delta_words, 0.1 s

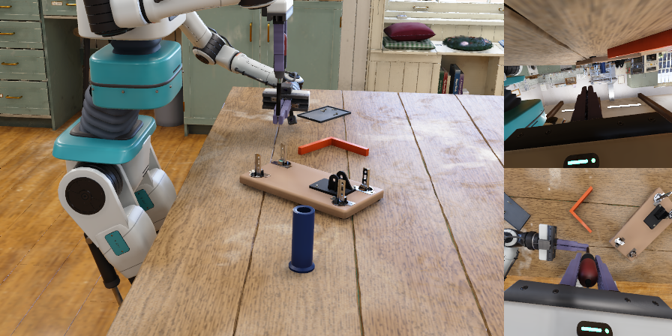R 76 384 1700, 3 100 -1, -18 -1 -98, 33. L 74 529 1710, -18 9 -98, 98 0 -18, 3. Base. Camera 619, 0 36 93, 100 -1 0

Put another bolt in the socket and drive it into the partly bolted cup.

R up 3 away 1 tipaway 0 close 33 L down 2 tipaway 0 open 3 B500500500
